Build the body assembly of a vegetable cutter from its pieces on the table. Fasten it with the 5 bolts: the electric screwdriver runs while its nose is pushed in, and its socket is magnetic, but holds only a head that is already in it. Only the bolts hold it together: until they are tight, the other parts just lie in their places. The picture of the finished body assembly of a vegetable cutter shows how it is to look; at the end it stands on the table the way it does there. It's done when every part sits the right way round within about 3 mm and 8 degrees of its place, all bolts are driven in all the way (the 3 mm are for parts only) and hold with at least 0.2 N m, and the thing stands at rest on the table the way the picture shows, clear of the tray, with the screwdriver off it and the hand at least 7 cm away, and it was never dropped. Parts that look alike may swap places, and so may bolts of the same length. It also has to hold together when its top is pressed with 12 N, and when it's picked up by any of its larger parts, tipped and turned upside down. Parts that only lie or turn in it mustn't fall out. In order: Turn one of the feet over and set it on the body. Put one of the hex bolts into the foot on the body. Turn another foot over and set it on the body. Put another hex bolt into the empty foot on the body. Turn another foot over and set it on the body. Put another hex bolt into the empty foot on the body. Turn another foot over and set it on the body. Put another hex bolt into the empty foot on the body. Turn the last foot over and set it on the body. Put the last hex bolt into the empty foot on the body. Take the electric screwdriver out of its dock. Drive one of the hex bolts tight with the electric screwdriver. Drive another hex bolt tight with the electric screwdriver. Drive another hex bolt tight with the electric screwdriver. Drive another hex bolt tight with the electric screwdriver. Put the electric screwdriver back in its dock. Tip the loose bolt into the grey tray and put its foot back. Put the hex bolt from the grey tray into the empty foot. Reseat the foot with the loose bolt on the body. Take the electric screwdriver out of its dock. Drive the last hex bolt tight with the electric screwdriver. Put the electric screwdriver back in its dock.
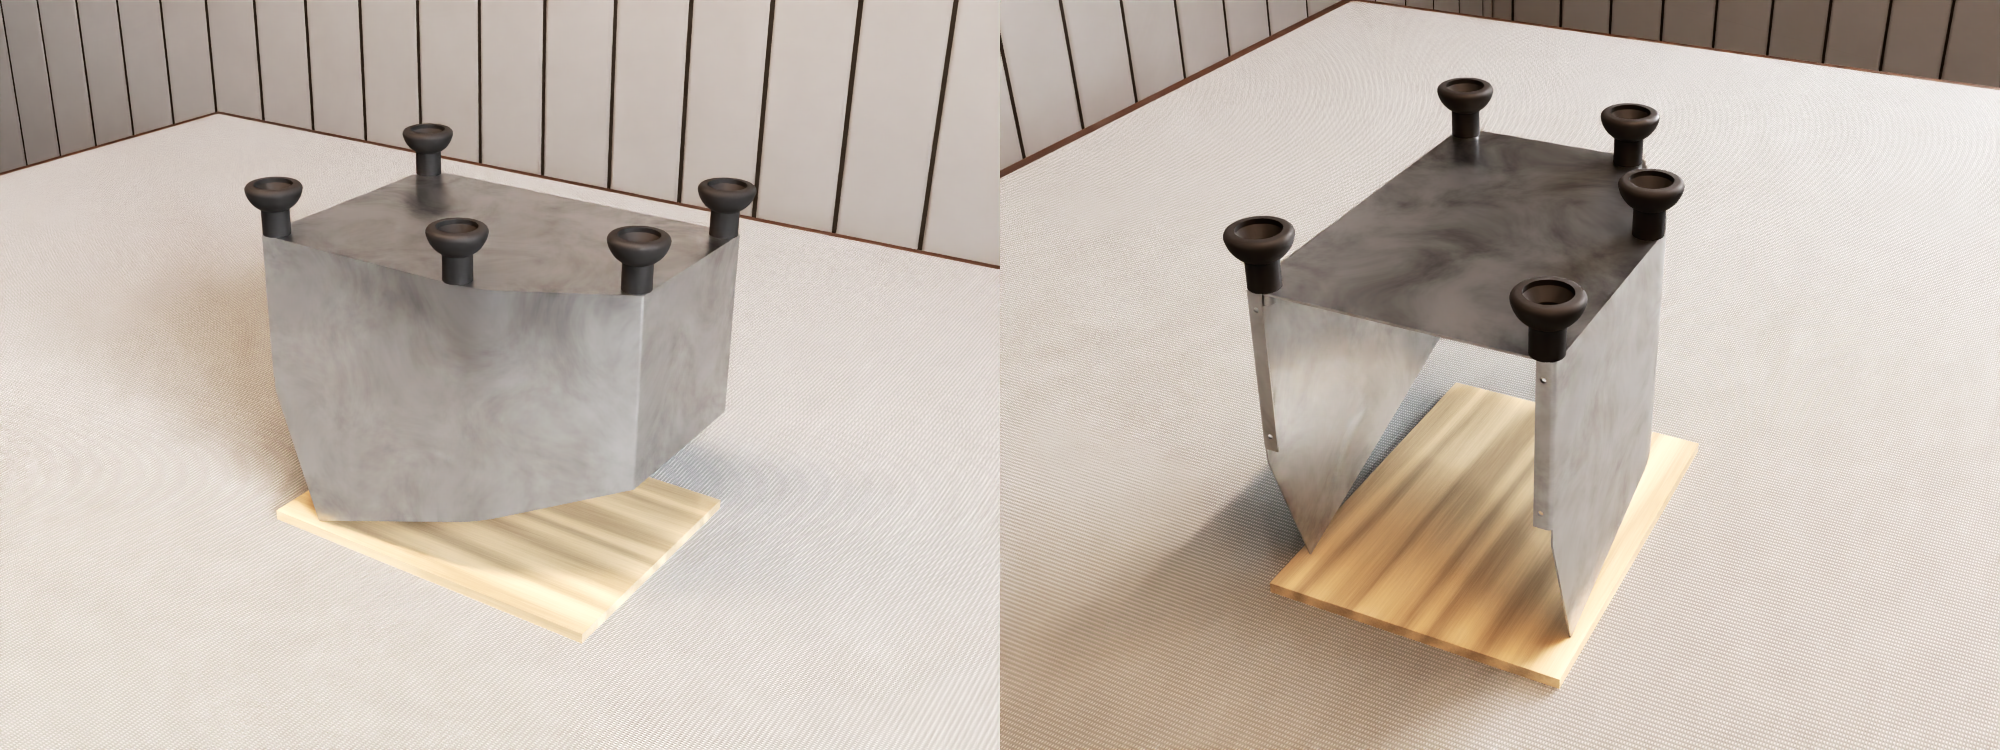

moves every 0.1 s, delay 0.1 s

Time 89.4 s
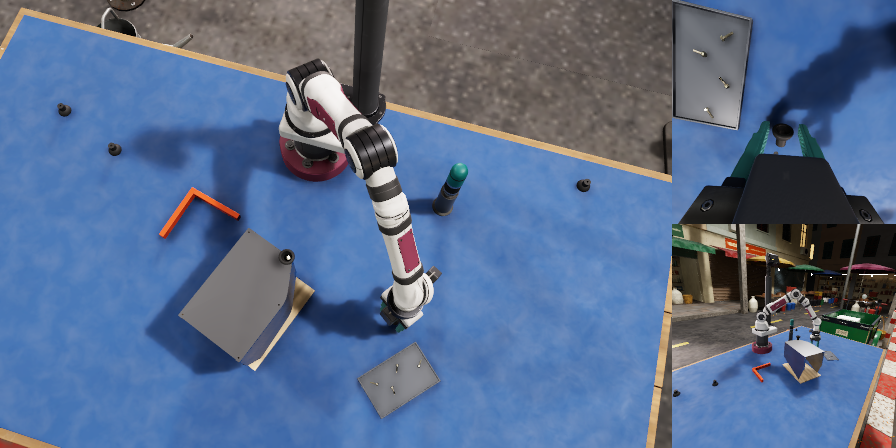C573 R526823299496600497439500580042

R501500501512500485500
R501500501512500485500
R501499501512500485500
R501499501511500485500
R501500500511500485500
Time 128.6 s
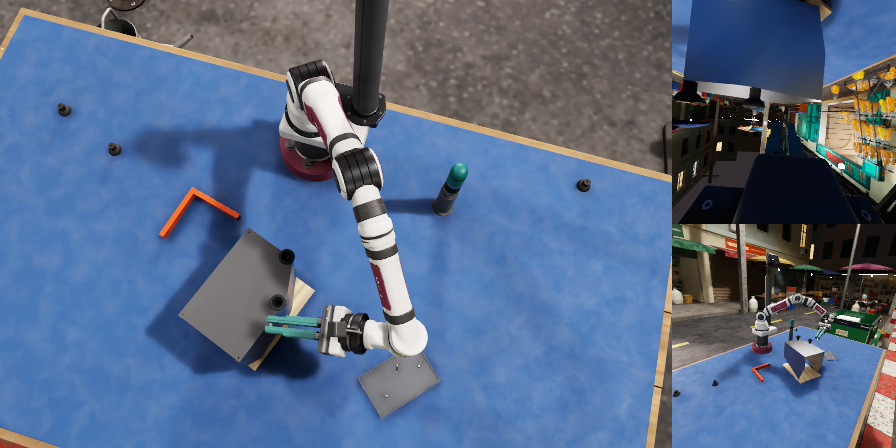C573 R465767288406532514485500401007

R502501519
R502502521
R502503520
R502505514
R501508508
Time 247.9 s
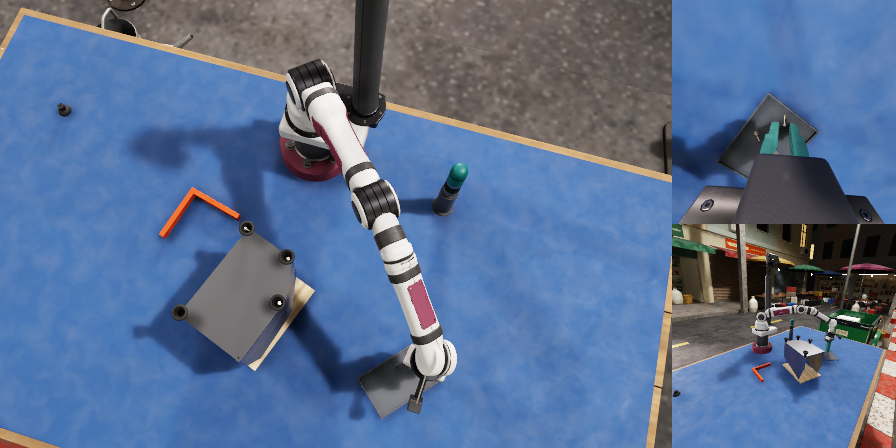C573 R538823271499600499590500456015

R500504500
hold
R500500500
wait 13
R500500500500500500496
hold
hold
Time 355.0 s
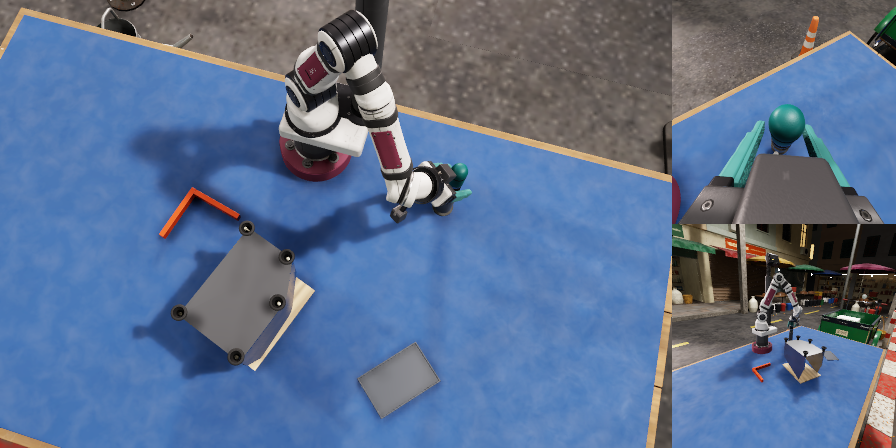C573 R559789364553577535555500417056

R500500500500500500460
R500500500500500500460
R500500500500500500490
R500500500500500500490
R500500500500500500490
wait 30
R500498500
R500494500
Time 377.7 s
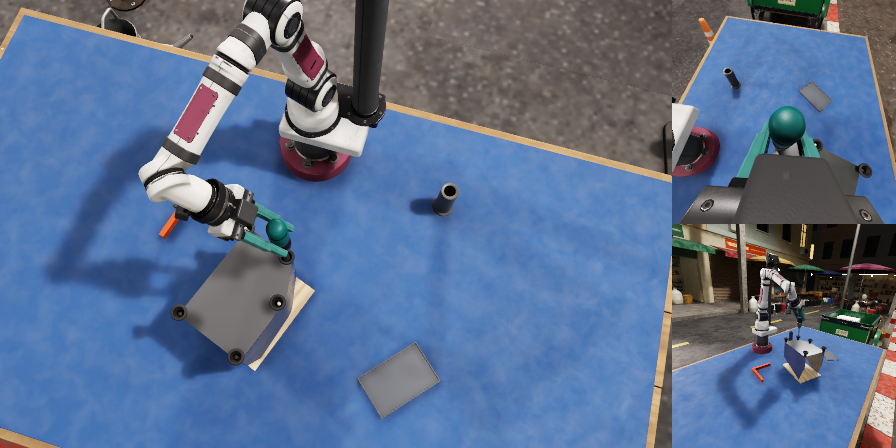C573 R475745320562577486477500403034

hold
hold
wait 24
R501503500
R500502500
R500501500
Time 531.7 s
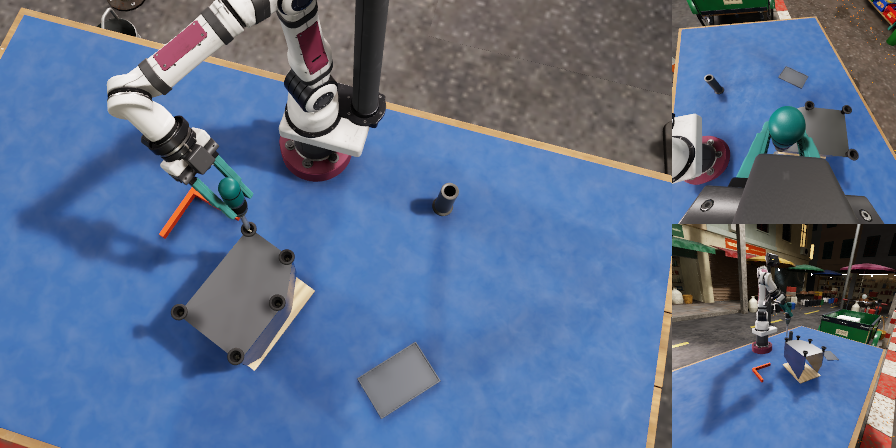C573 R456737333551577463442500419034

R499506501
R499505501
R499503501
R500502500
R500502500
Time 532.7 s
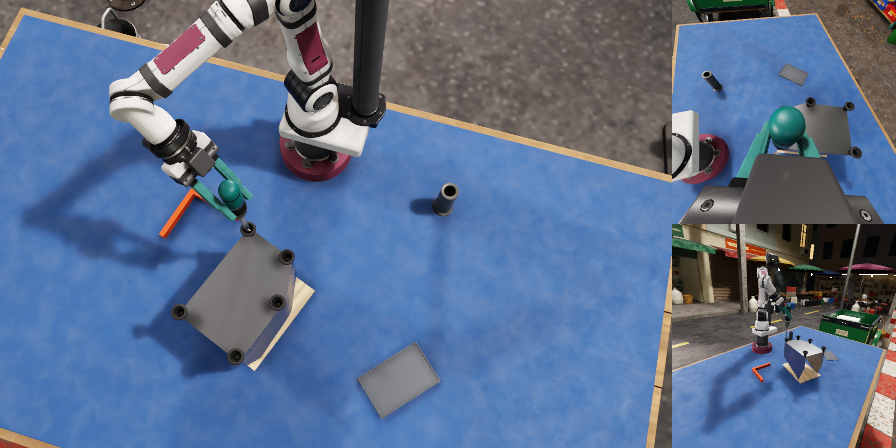C573 R455740334551578463442499419034

hold
hold
hold
hold
hold
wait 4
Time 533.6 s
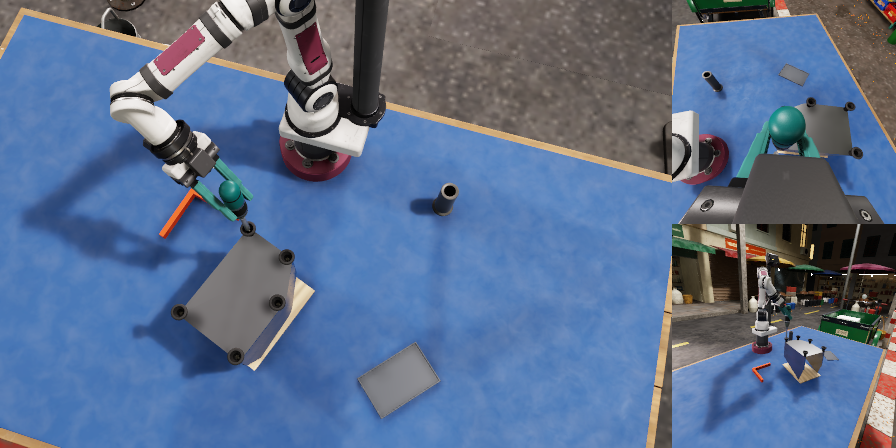C573 R455741334551577463442500419034

hold
hold
hold
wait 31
R500498500
hold
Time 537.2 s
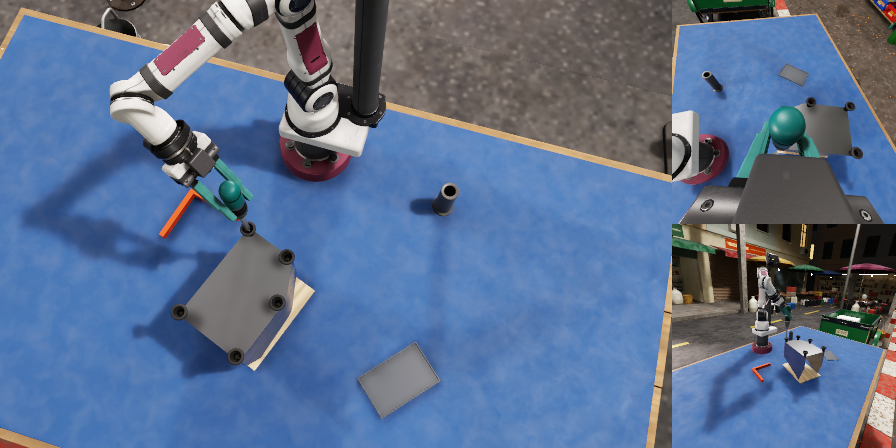C573 R455741334551577463442500419034

R500498500
hold
hold
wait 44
R500500500
hold
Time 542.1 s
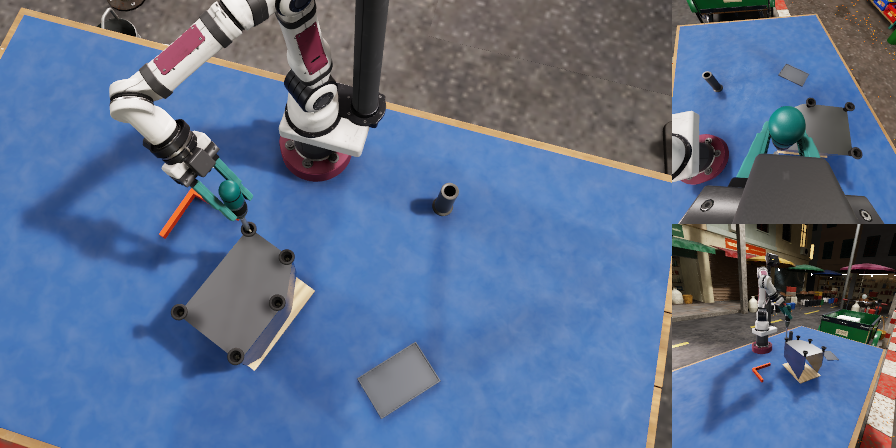C573 R455740334551577463442500419034

R501501500
hold
hold
hold
hold
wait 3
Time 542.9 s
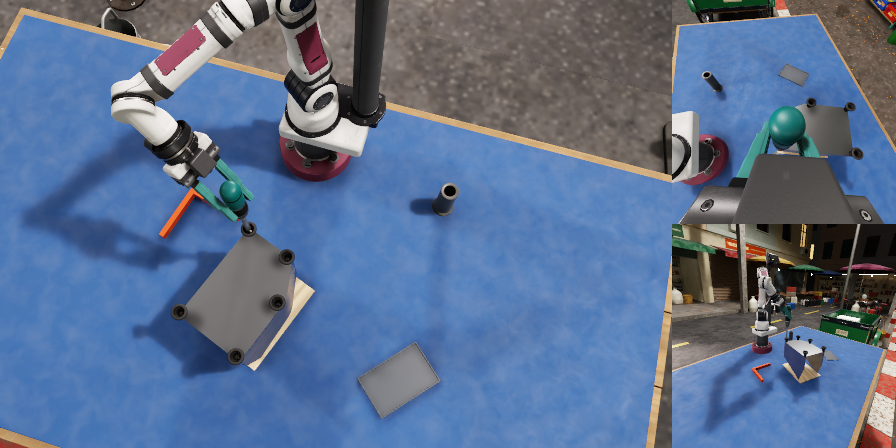C573 R455741334551577463442500419034

hold
hold
hold
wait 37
R499499500
hold
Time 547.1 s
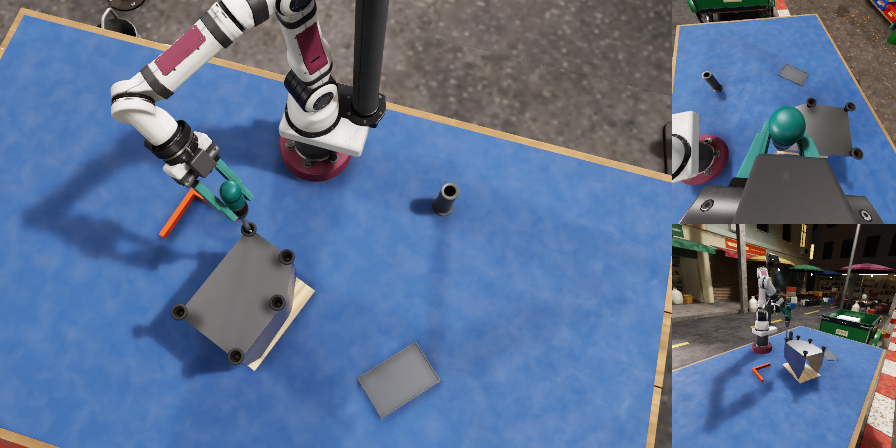C573 R455741334551577463442500419034

hold
R500500501
hold
R500500500
hold
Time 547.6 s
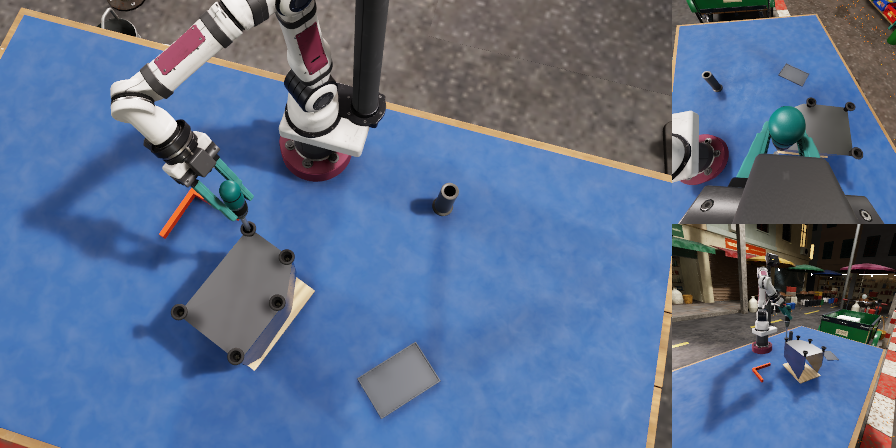C573 R455741334551577463442499419034

hold
hold
hold
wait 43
R501500500
hold
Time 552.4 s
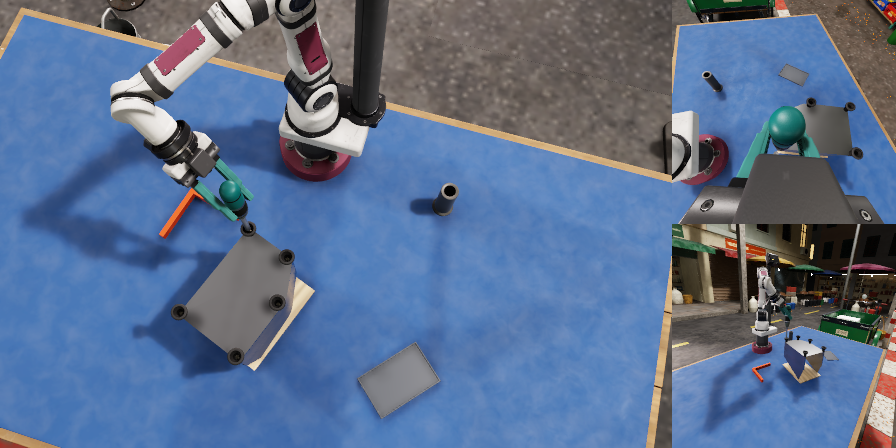C573 R455741334551577463442500419034

R501500500
R501500500
hold
R501500499
hold
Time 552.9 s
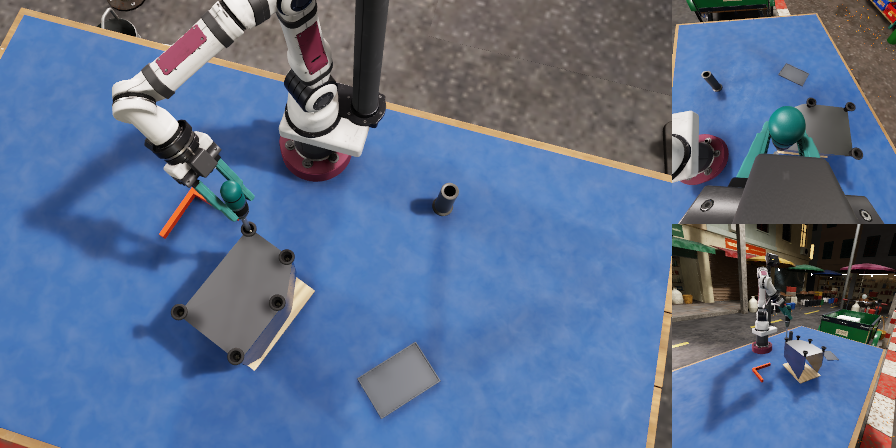C573 R456741334551578463442499419034

R501500500
hold
hold
hold
hold
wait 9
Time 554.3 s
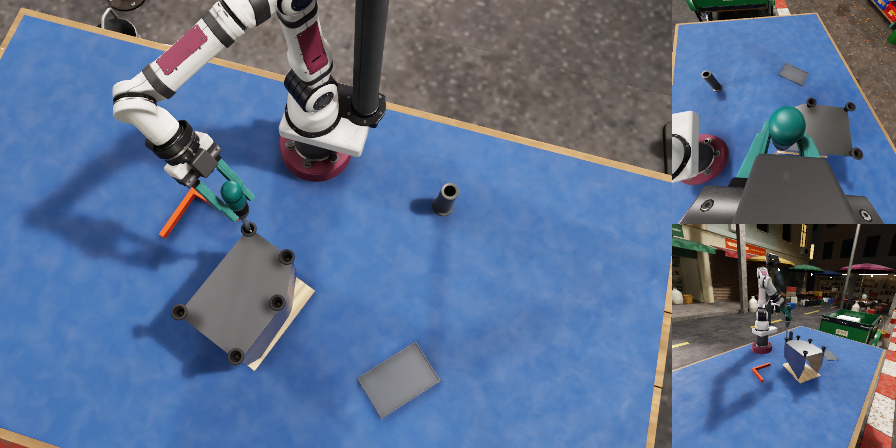C573 R456741334551578463442499419034

hold
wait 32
R500499500
R499499500
R499498500
R499497500
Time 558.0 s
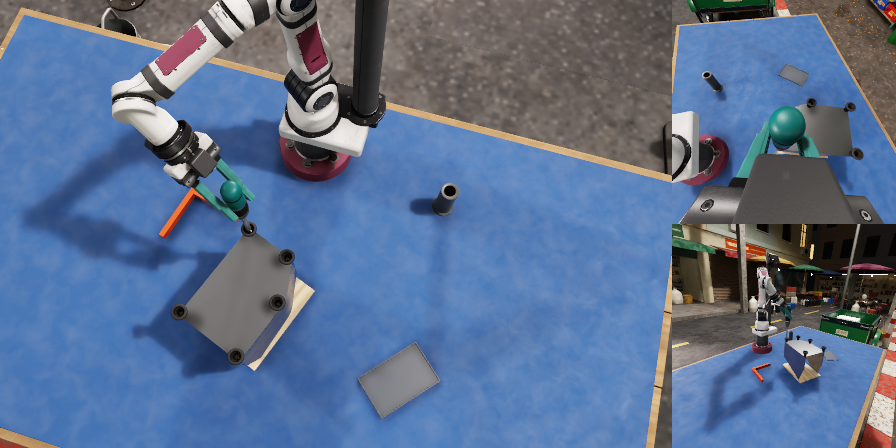C573 R456741334551577463442500419034

R500495500
R500493500
R500491500
R500487499
R501483498
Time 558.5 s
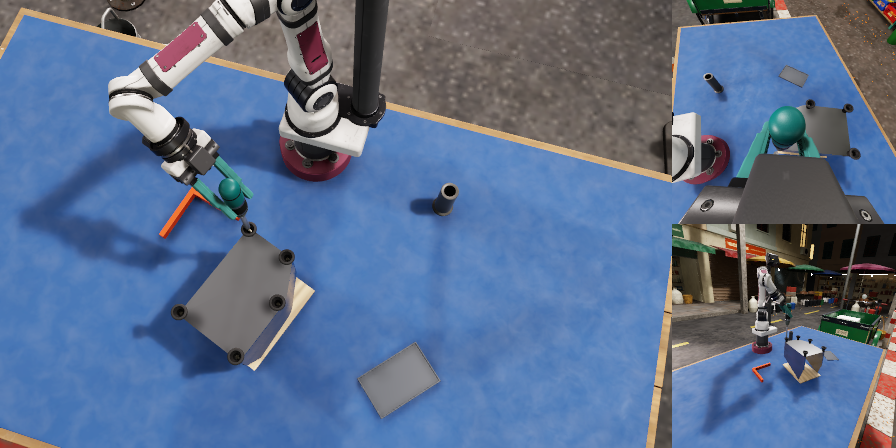C573 R456738334551578463442500419034

R501482499
R500481500
R500483500
R500487500
R500492500
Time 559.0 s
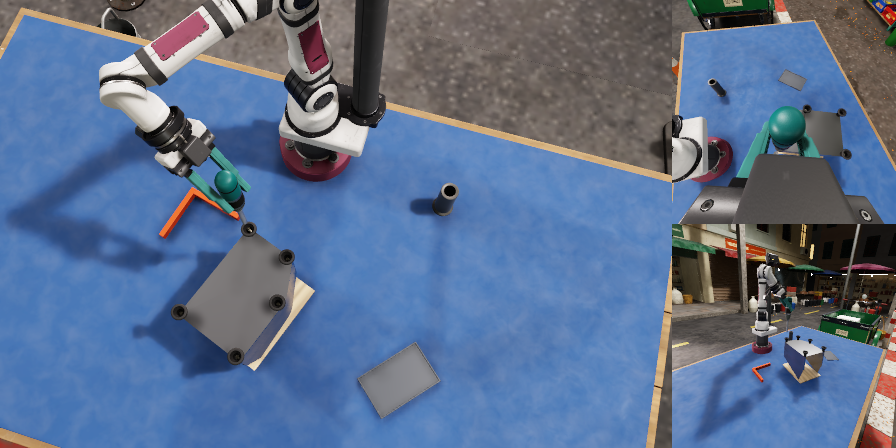C573 R456728333551578463442500419034

R500497500
hold
hold
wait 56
R501500499500499500500
R505501497500498500500
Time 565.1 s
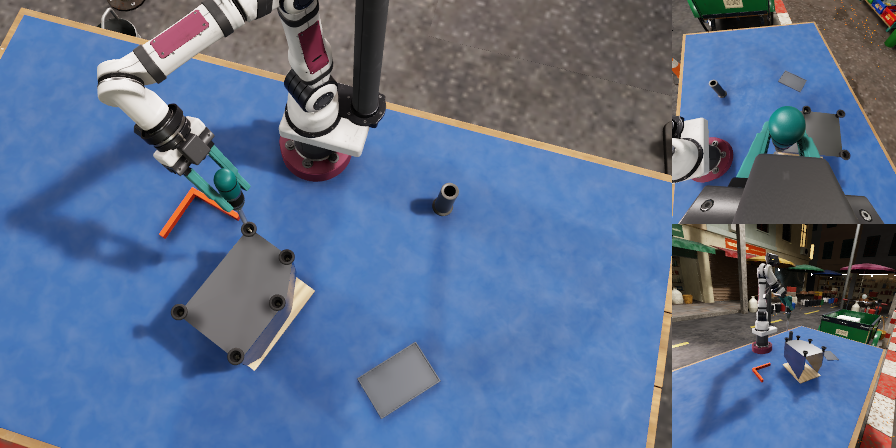C573 R456727333551577463442500419034

R512503495500496499500
R522506491500492499500
R532510488500489500500
R542512488500487500500
R549513490499486500500
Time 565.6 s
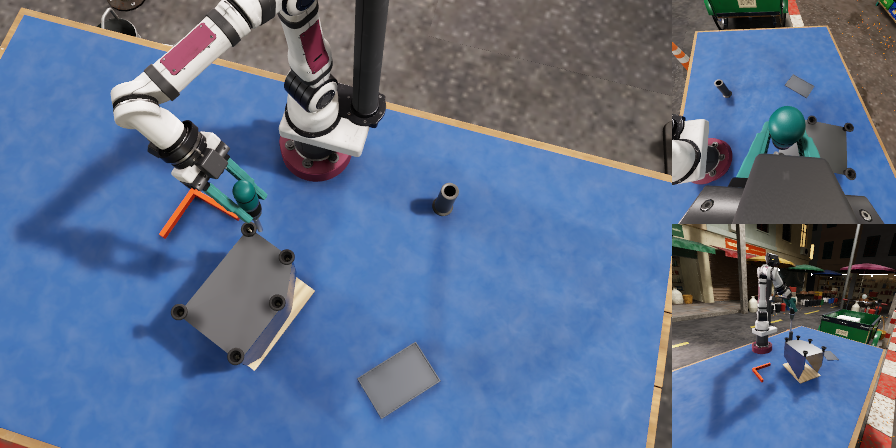C573 R465731329555578470452500412034

R551513493499486499500
R551511497500487499500
R552510501500487499500
R553510504499488499500
R552511508499488499500
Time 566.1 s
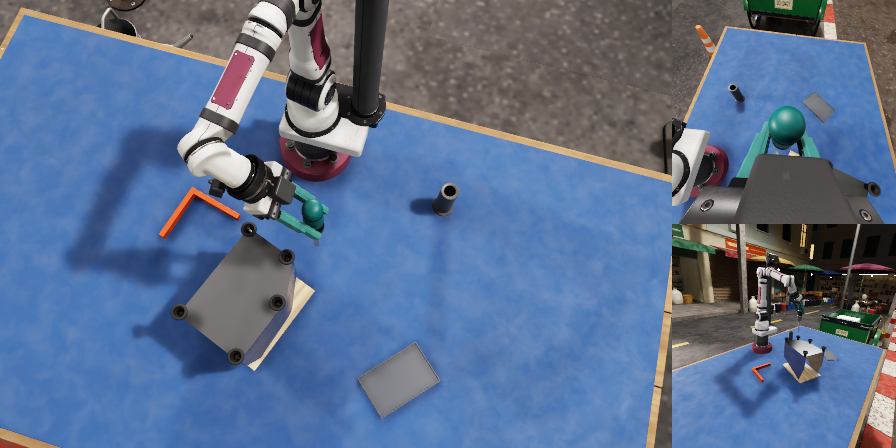C573 R492738325561578485475500403034

R552511512500488499500
R551511515500488499500
R549511519500488499500
R547510523500488499500
R546510527500488499500
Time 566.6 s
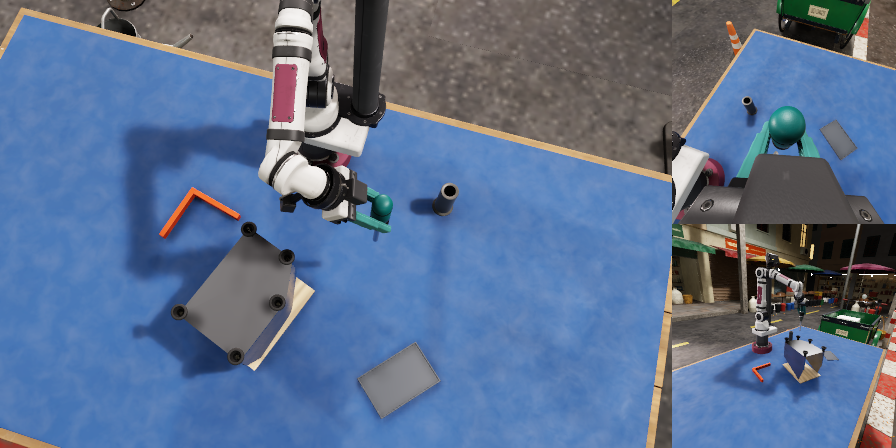C573 R520745331563578499498500400034

R544511530500487499500
R542512533500487499500
R540512536500486499500
R537512538501485499500
R533513538501484499500
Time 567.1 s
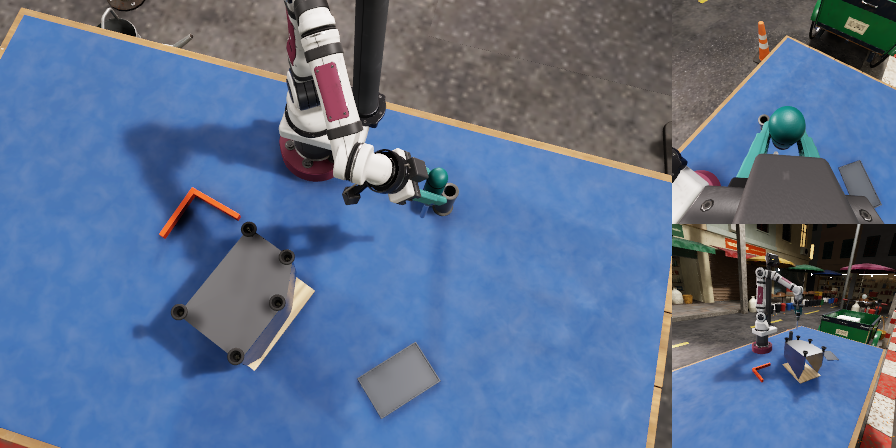C573 R544752347561578513522500402034

R528514535501484499500
R521513529500487499500
R514511521500491499500
R508508512501494499500
R504505505
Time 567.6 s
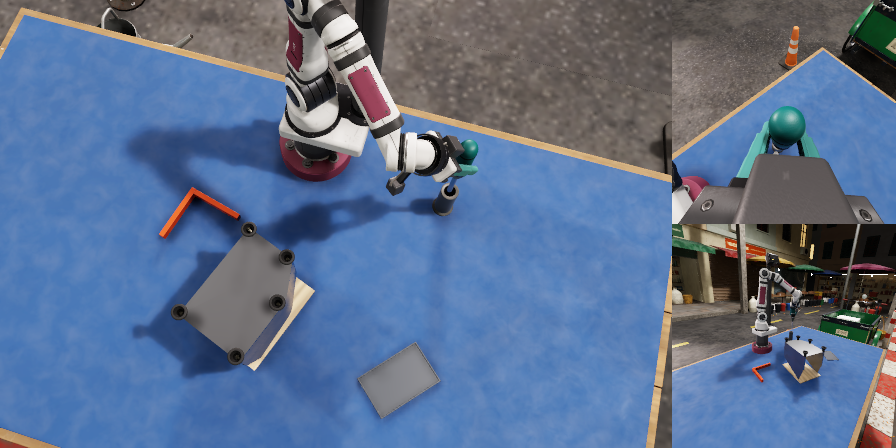C573 R558760363557577528545500411034

R501501501500499500500
R500500500
hold
hold
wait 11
R500501500
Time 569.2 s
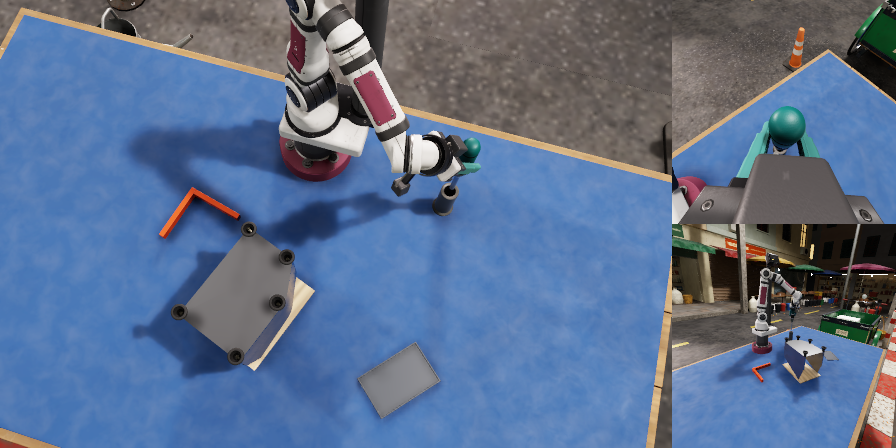C573 R559761365556577530547500412034

R500505500
R499511499
R499518499
R499525500
R499530500
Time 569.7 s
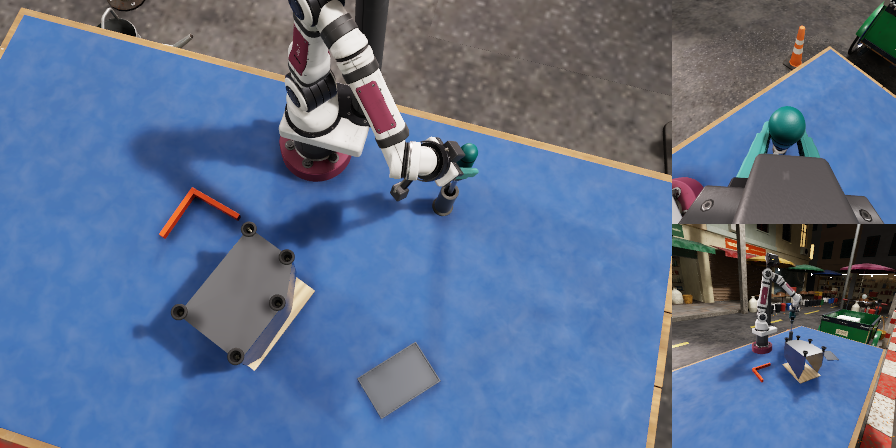C573 R559768364556577531548500412034

R499530500
R499528500
R499523500
R499518500
R499512499
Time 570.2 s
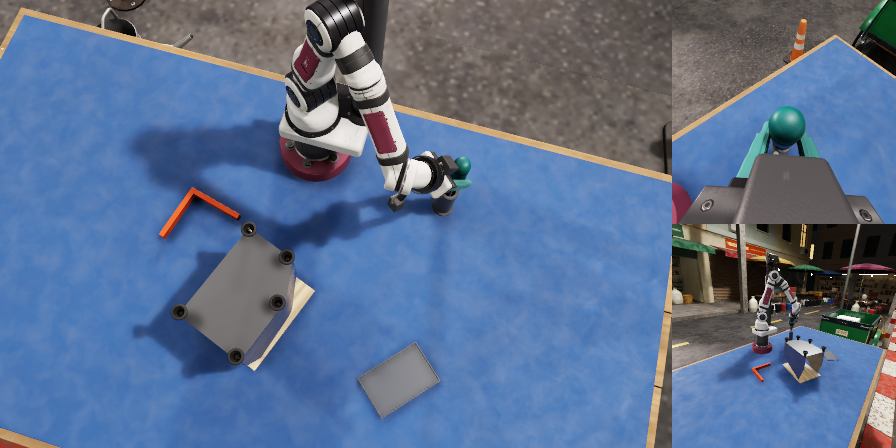C573 R559783365556577531548500412034

R500507500
R500503500
R499500500500500499500
hold
R500499500
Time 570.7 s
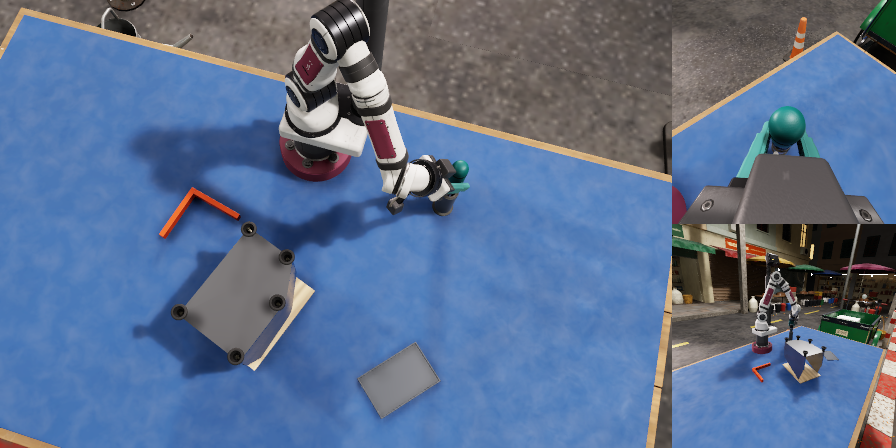C573 R559786364557577530547500412034

hold
R500500500
R500501500
R500502500
R500504500
R500505500
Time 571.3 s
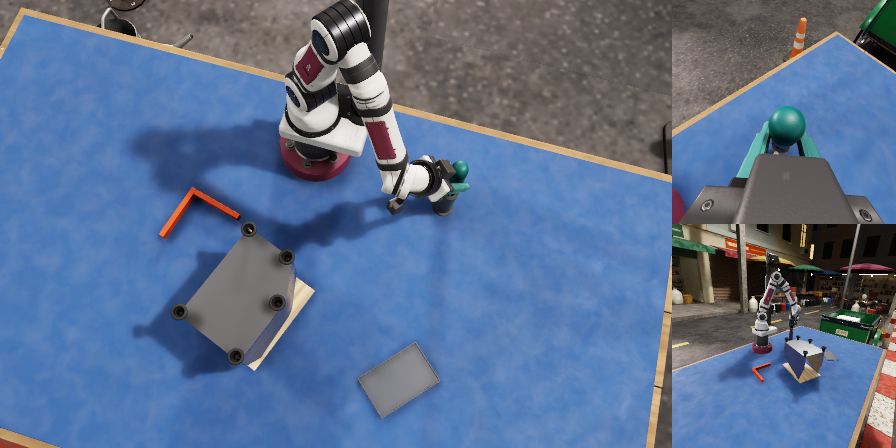C573 R559787364557576531547500412034

R500504500
R499504500
R499504500
hold
R500501500
